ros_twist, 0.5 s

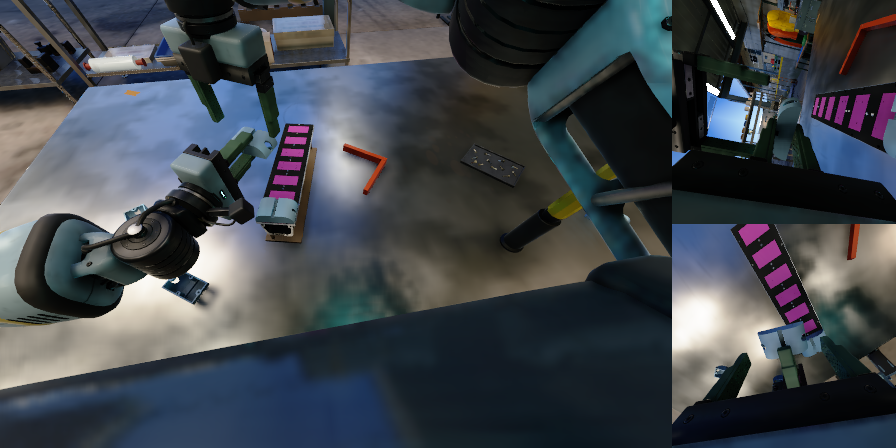R 561 80 991, -1 2 -100, -50 -86 -1, 97. L 549 89 948, 87 -50 -1, -1 2 -100, 22. Base. Camera 206 -11 1215, 51 -9 -85, -17 -99 0

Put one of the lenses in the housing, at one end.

right_twist: {linear: {x: 0.002, y: 0.000, z: -0.015}, angular: {x: 0.00, y: 0.01, z: 0.01}}
right_gripper: {position: 0.097}
left_twist: {linear: {x: 0.000, y: 0.000, z: 0.000}, angular: {x: 0.00, y: 0.00, z: 0.00}}
left_gripper: {position: 0.000}
cmd_vel: {linear: {x: 0.000, y: 0.000}, angular: {z: 0.000}}
